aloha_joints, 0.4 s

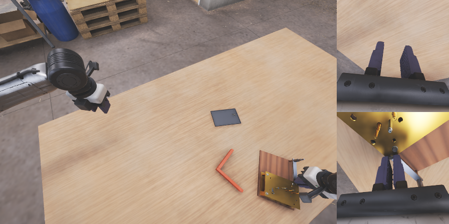R joints 61 104 -100 119 73 -53 71, 245 -552 57, 3 -3 -100, 76 65 0, 6. L joints 92 56 -85 119 94 -95 -124, 451 251 275, 0 1 -100, -12 -99 -1, 32. Torso joints 307. Base. Head 2 62. Camera 224 2 678, 47 2 -88, 3 -100 0
[1.606, 0.969, -1.487, 2.070, 1.638, -1.663, -2.158, 0.34, 1.073, 1.808, -1.749, 2.083, 1.266, -0.927, 1.237, 0.07, 0.307, 0.000, 0.000, 0.000, 0.035, 1.083]

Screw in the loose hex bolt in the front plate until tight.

[1.610, 0.968, -1.485, 2.069, 1.642, -1.667, -2.158, 0.34, 1.106, 1.829, -1.780, 2.093, 1.270, -0.971, 2.162, 0.06, 0.305, 0.000, 0.000, 0.000, 0.032, 1.082]
